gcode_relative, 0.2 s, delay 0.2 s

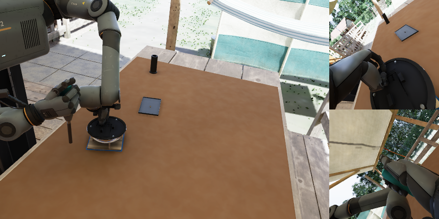R 517 -105 1083, -1 95 32, 98 -4 17, 0, tips 69 94 78, 24 36 85, 6 25 70, -12 22 62. L 470 62 824, 0 8 -100, 53 -85 -7, 0, tips 17 -38 107, 24 -53 109, 6 -45 66, -13 -42 59. Base. Camera 1046 -617 1478, -35 76 -55, 87 48 10

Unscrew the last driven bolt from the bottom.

T2 G91 G1 X0.3 Y-0.2 Z0.0 A0.1 B0.0 C7.9 S0.0
